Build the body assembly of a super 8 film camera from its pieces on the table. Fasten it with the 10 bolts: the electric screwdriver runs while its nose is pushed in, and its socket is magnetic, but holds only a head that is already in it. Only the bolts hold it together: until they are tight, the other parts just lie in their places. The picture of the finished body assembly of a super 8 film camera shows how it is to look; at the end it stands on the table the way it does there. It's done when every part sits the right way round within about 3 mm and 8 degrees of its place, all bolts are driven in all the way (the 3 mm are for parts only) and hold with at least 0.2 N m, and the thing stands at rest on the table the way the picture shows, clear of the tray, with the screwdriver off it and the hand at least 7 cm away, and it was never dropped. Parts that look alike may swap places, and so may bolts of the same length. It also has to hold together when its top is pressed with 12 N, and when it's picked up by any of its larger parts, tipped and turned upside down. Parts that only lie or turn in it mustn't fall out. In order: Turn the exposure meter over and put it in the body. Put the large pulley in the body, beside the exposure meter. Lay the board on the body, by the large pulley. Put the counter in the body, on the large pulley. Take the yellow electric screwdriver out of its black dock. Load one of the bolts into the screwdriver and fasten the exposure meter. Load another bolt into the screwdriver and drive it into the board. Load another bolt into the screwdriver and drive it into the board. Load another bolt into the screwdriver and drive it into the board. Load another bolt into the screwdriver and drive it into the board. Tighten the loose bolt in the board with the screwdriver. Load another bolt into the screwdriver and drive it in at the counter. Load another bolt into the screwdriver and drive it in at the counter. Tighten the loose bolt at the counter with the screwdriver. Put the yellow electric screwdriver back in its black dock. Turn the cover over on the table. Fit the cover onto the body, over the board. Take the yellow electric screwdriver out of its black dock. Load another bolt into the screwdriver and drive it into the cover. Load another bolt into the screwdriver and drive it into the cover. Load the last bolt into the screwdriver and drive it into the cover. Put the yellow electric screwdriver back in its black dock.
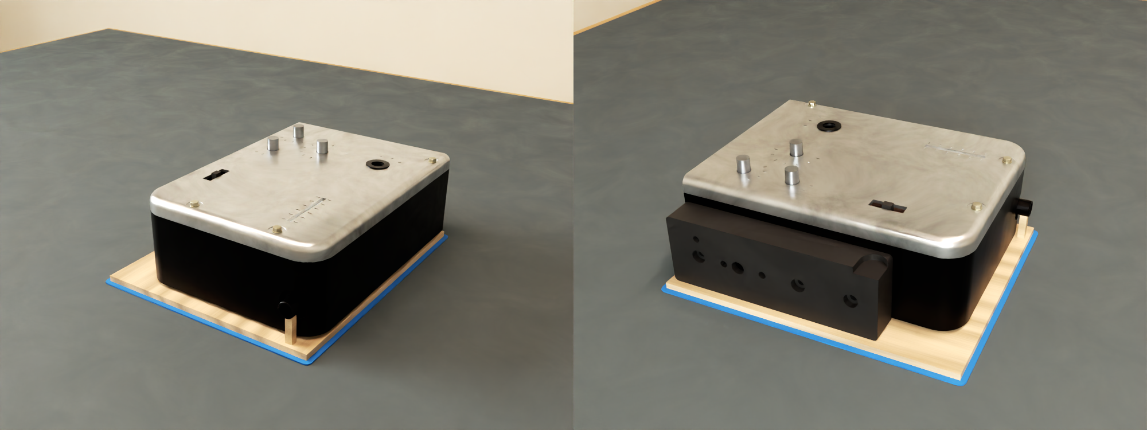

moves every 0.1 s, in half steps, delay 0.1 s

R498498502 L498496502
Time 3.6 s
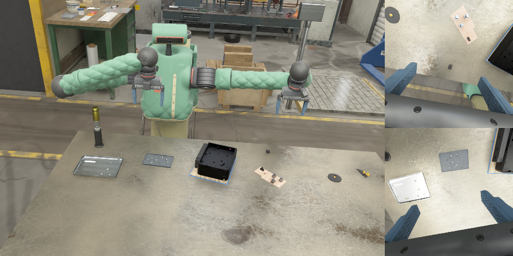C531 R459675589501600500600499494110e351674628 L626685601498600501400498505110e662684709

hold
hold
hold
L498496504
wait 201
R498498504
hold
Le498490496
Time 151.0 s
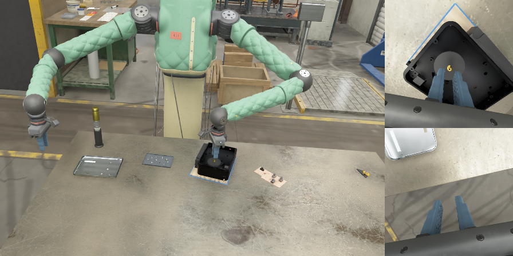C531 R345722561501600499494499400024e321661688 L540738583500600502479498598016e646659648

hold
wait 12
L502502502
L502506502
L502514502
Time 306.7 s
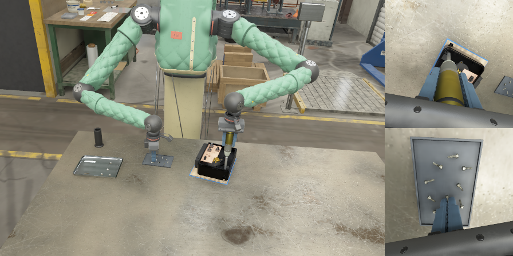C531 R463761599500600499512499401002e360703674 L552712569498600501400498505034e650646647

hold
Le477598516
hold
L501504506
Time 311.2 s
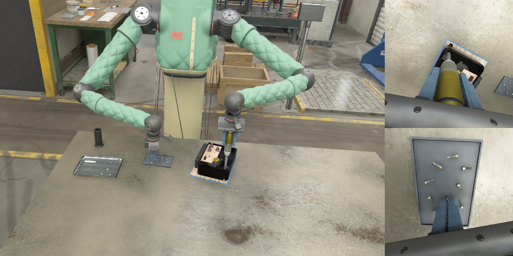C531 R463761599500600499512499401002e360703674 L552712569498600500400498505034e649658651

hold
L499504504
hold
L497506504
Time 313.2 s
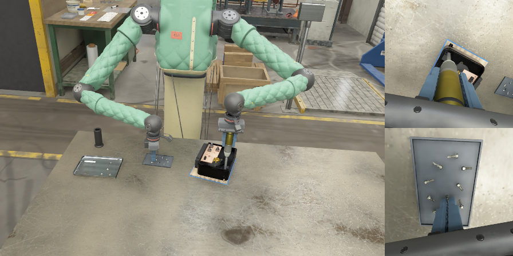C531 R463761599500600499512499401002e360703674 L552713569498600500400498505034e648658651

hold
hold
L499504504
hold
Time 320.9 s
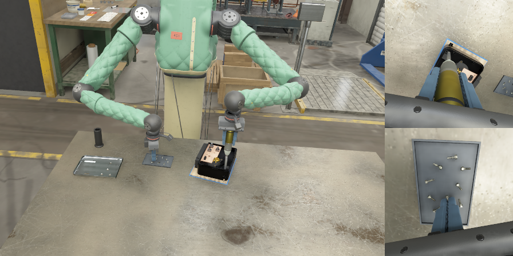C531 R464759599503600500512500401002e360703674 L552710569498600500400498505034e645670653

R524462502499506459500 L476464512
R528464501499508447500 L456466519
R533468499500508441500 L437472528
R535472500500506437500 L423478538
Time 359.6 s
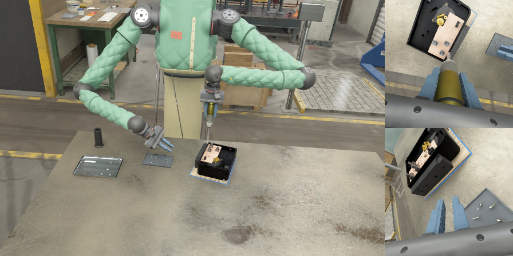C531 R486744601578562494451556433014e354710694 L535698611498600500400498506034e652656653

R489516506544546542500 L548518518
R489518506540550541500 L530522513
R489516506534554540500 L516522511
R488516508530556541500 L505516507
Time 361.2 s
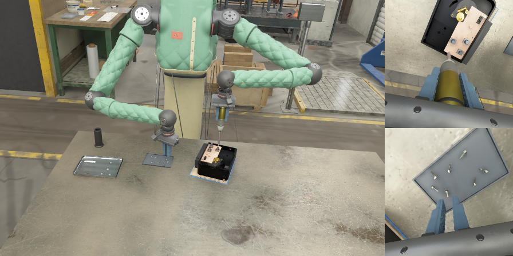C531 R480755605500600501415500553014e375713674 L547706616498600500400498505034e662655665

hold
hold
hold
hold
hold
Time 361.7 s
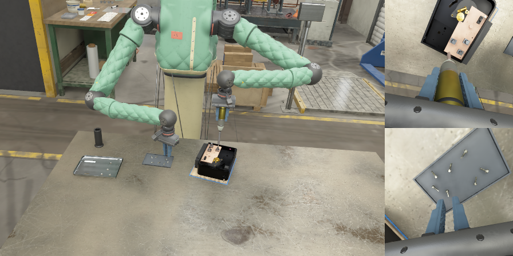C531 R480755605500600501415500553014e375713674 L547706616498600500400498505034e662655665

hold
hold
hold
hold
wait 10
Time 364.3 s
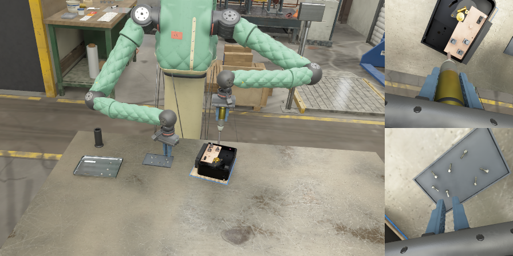C531 R480755605500600501415500553014e375713674 L547706616498600500400498505034e662655665

hold
hold
hold
hold
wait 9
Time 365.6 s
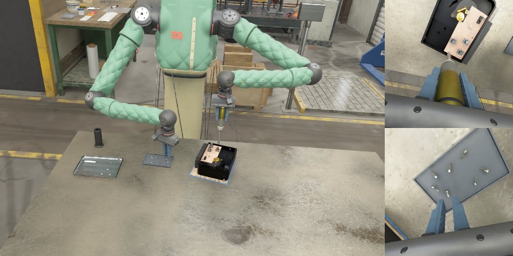C531 R480755605500600501415500553014e375713674 L547706616498600500400498505034e662655665

hold
hold
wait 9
R498498502500500500496
R498500502 L498498502
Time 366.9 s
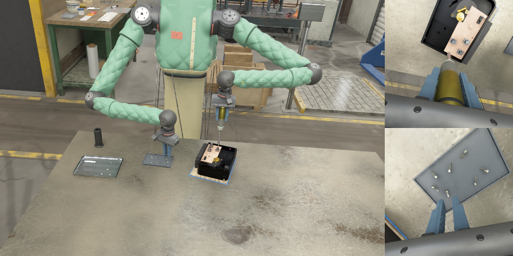C531 R480755605500600501415500553014e375713674 L547706616498600500400498505034e662655665

R498504502500500500495 L496498501
R498512500 L496500501
R498516500500498500500 L496502501
R498516502 L497504504
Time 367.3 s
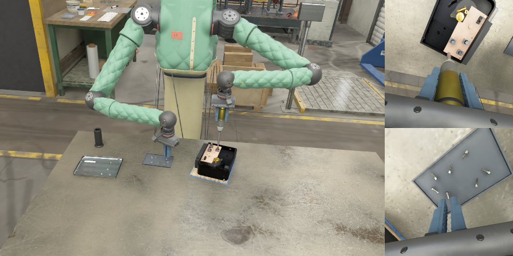C531 R480757604500600501415500553008e375714674 L547707615498600500400498505034e662656665

R498514502 L499502504
R498510502 L500500502
R498506502 L498502502
R498504502
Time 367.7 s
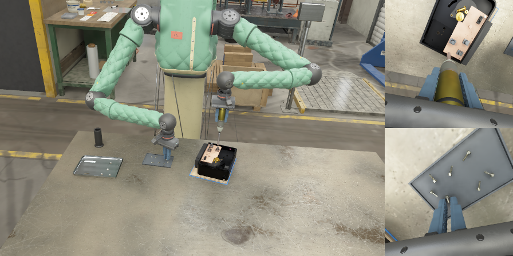C531 R480760604500600501415499552008e375714675 L547708615498600500400498505034e662656665

R498504502
hold
R500500502500500500492
hold
hold
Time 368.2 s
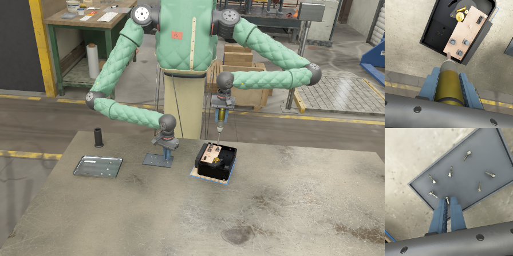C531 R480761604500600501415499552008e375714675 L547708615498600500400498505034e662656665

hold
hold
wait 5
L497498504
L497494504
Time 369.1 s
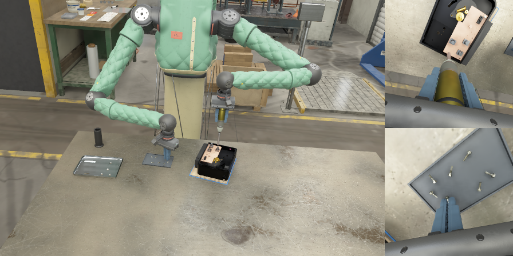C531 R480761604500600501415499552002e376714675 L547708615498600500400498505034e661656665

L497494504
L497492504
L497494504
hold
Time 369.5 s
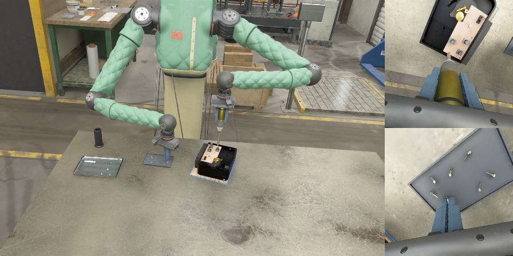C531 R480761604500600501415499552002e376714675 L547707616498600500400498505034e661656665

L499500504
L500500502
hold
L498496502
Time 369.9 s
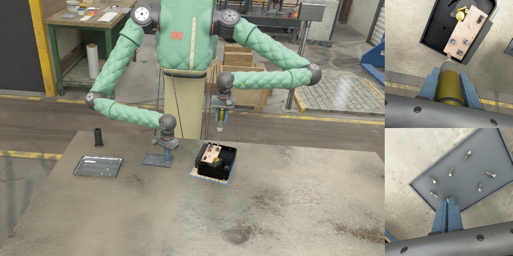C531 R480761604500600501415499552002e376714675 L547708616498600500400498505034e662656665

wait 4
L498496502
L498498502
L500500502
L500500502
L500500502
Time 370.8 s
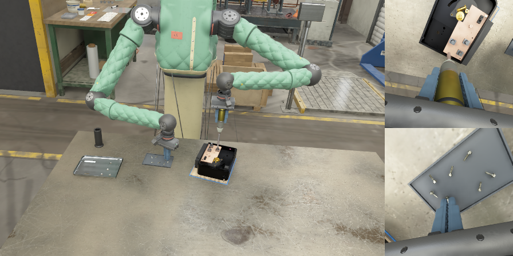C531 R480761604500600501415499552002e376714675 L547709616498600500400498505034e662657665

hold
hold
L498496502
hold
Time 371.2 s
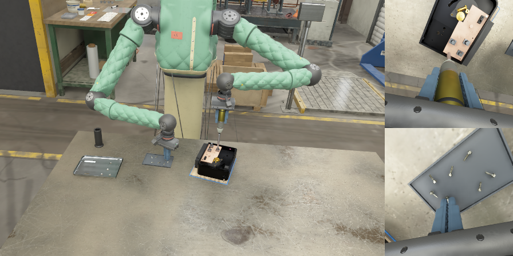C531 R480761604500600501415499552002e376714675 L547709616498600500400498505034e662657666

hold
hold
L498500502
L500502502
L500504502
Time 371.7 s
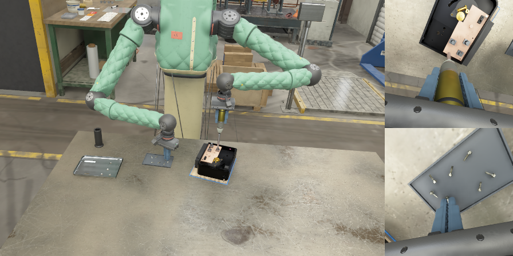C531 R480761604500600501415499552002e376714675 L547709615498600500400498505034e661657666

hold
L498504502
hold
hold
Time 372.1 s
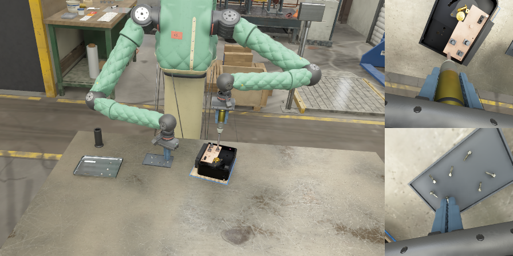C531 R480761604500600501415499552002e376714675 L547710615498600500400498506034e662657666

hold
L499504504
hold
L498504502
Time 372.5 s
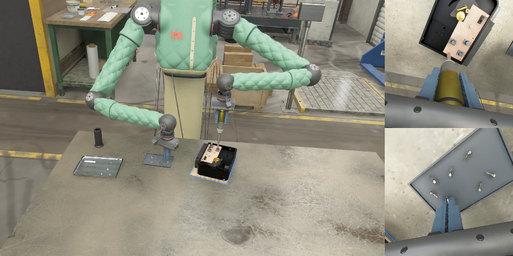C531 R480761604500600501415499552002e376714675 L547710615498600500400498506034e662657666

L498504502
hold
hold
hold
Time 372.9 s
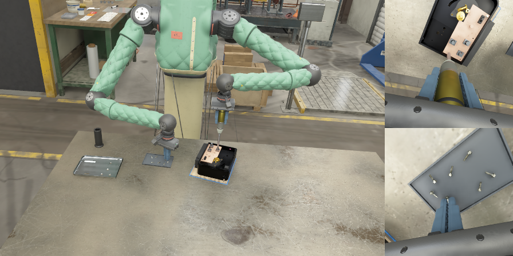C531 R480761604500600501415499552002e376714675 L547710615498600500400498505034e661657666

L500504502
hold
hold
hold
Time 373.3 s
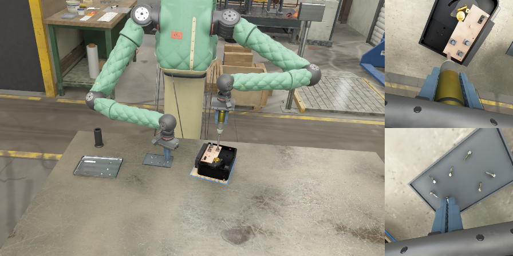C531 R480761604500600501415499552002e376714675 L547710615498600500400498506034e662657666

hold
hold
L497504504
hold
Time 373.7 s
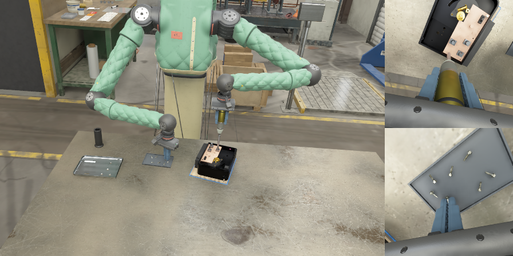C531 R480761604500600501415499552002e376714675 L547711615498600500400498506034e662657666

hold
L500504502
hold
hold
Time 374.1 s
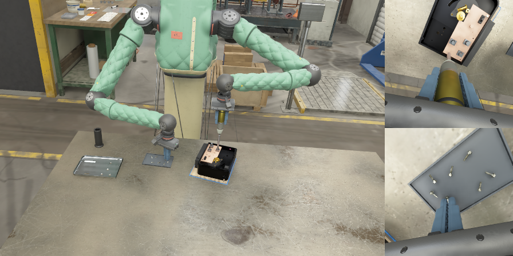C531 R480761604500600501415499552002e376714675 L547711616498600500400498506034e661657666

hold
L499506504
hold
hold
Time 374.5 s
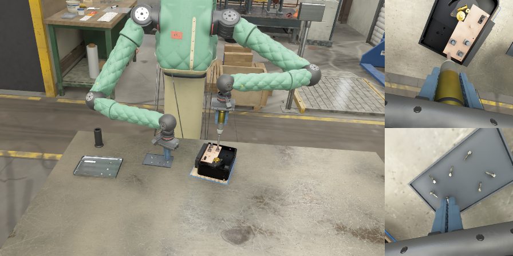C531 R480761604500600501415499552002e376714675 L547711616498600500400498505034e662657666

hold
L498504502
hold
hold
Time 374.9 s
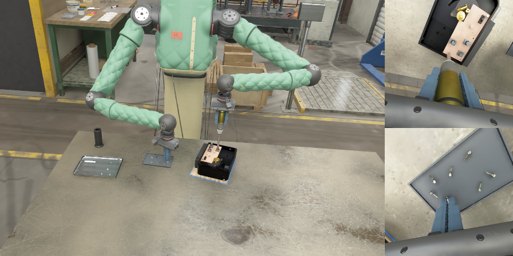C531 R480761604500600501415499552002e376714675 L547711616498600500400498505034e662658666

L499506504
hold
hold
hold
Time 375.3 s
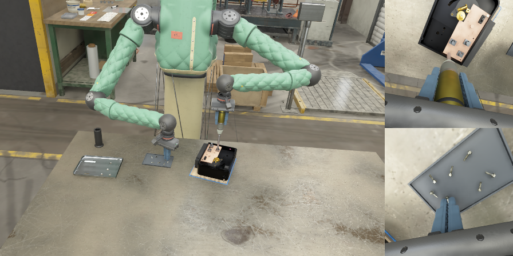C531 R480761604500600501415499552002e376714675 L547711616498600500400498505034e662658666

hold
hold
hold
hold
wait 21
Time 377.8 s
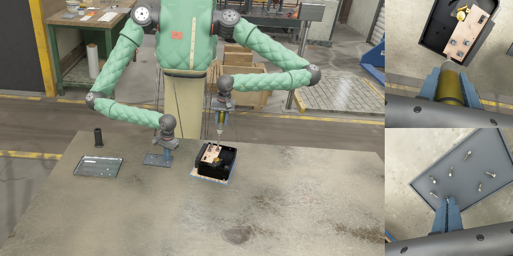C531 R480761604500600501415499552002e376714675 L547711616498600500400498505034e662658666

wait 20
R497498504
R499494504500498498500 L500500502
R500486502499494496500 L499496504
R500474500498484489500 L497492504
R500468498495474481500 L497486504
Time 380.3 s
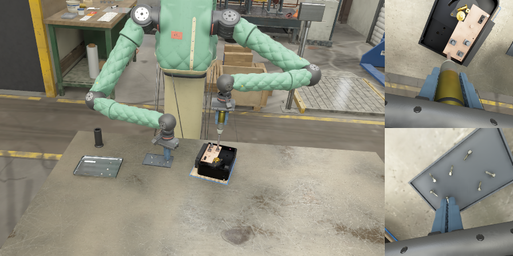C531 R480760604501600500414501551002e375714675 L547711615498600500400498505034e662657666

R503466496492462472500 L495476503
R505468497489452466500 L491466503
R507470497486446461500 L484464499
R507476497482446461500 L475468494
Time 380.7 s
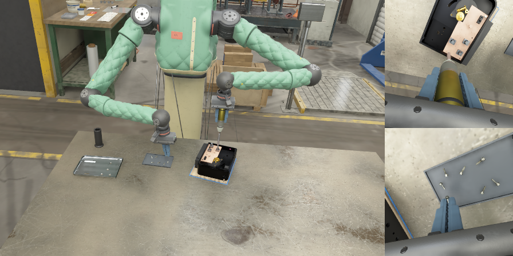C531 R481754603519598498405519525002e367710677 L546707616498600500400498505034e661656665

R507480497476444460500 L463474490
R509484497472446459500 L452480486
R509484497468448458500 L442486484
R509484497465450458500 L434490483
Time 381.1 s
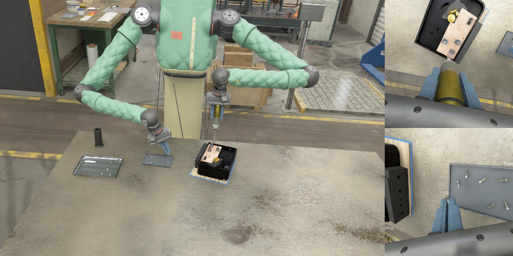C531 R483750602547588497413546483002e358708683 L539702613498600500400498505034e656658658

R506484499460454459500 L432492483
R504482499456458460500 L432492481e438512445
R504482499454460460500 L432490483
R506480499452464461500 L432488483
